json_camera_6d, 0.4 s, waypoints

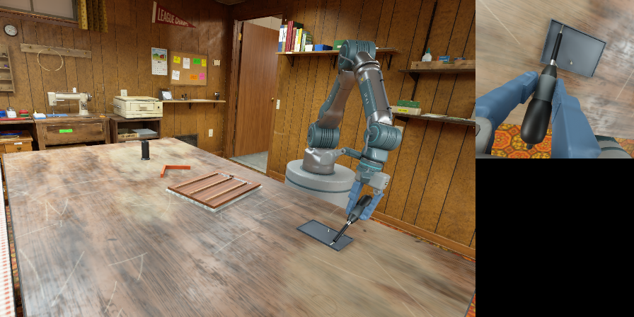R 363 168 855, -25 93 26, -66 -36 66, 30. Base. Camera 1213, 7 -96 -28
{"arm": {"position": [0.363, 0.168, 0.855], "rotation": [-0.711, 0.004, -0.703, -0.656, -0.361, 0.663], "gripper": 0.030}, "base": [0.000, 0.000, 0.000]}

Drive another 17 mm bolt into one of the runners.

{"arm": {"position": [0.362, 0.170, 0.855], "rotation": [-0.712, 0.004, -0.702, -0.656, -0.360, 0.663], "gripper": 0.021}, "base": [0.000, 0.001, 0.000]}
